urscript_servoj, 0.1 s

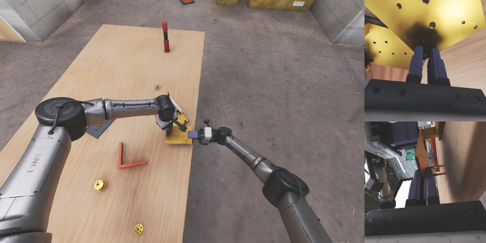R joints 48 17 -79 52 -17 61 -30, 537 15 40, -11 99 0, 1 0 -100, 3. L joints 79 26 -108 82 83 -67 109, 563 133 57, 0 0 -100, -76 65 0, 12. Torso joints 339. Base. Head 8 60. Camera 226 10 711, 50 7 -87, 14 -99 0
servoj([0.8350, 0.2973, -1.3759, 0.9137, -0.2926, 1.0705, -0.5234]) # right
rq_move(247) # right
servoj([1.3867, 0.4533, -1.8815, 1.4294, 1.4492, -1.1616, 1.8963]) # left
rq_move(222) # left
set_torso([0.339])
set_base([0.000, 0.000, 0.0000])
set_head([0.1451, 1.0454])

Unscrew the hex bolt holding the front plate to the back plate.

servoj([0.8343, 0.2941, -1.3769, 0.9059, -0.2933, 1.0729, -0.5240]) # right
rq_move(255) # right
servoj([1.3932, 0.4483, -1.9007, 1.4244, 1.4589, -1.1456, 1.3813]) # left
set_torso([0.340])
set_base([0.000, 0.000, 0.0001])
